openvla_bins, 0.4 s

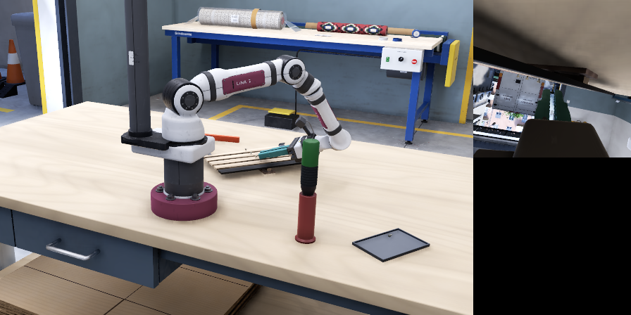R 83 -9 1769, -87 17 46, -36 42 -84, 6. Camera 600, 2 -95 -32

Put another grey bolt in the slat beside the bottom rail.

128 130 129 128 128 128 0
